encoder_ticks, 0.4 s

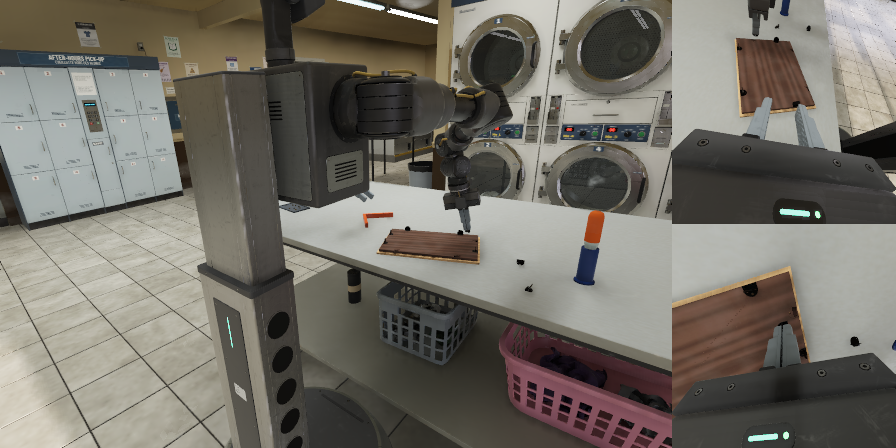R joints 89 12 -120 70 -69 -2 -49, 617 -220 71, 11 -21 -97, 30 -93 23, 0. L joints 75 47 -102 103 -20 21 -123, 500 109 156, 1 -87 -50, -100 -1 0, 34. Torso joints 750. Base. Camera -520 -654 492, 70 63 -32, 66 -75 -5
3062,2189,687,2839,1265,2022,1493,0,2901,2581,886,3215,1817,2285,651,34,750,0,0,2048

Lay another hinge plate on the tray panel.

3051,2135,632,2756,1235,2010,1453,0,2901,2582,886,3216,1816,2284,652,34,749,0,0,2048
